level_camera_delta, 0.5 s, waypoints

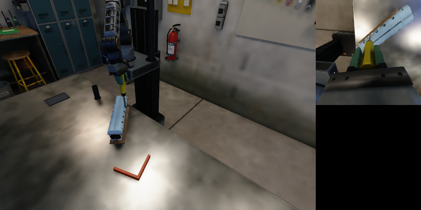R -183 435 760, 18 98 -10, -45 -1 -89, 30. Base. Camera 1476, 1 62 79, 100 -2 0

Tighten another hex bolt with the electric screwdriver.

R500507500500500500485 B500500500
